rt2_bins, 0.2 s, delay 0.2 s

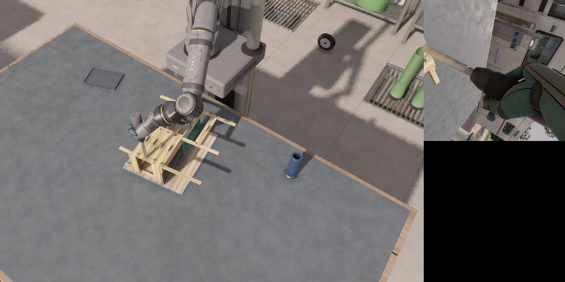R 550 115 246, -5 -84 -54, 100 0 -9, 0, tips 14 40 103, 19 45 102, 4 28 97. Base. Camera 972 724 1138, -48 -35 -81, -60 80 1

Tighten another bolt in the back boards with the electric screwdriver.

0 128 127 138 128 128 128 255 128 128 128 128 129 129 128 128 128 128 128 128
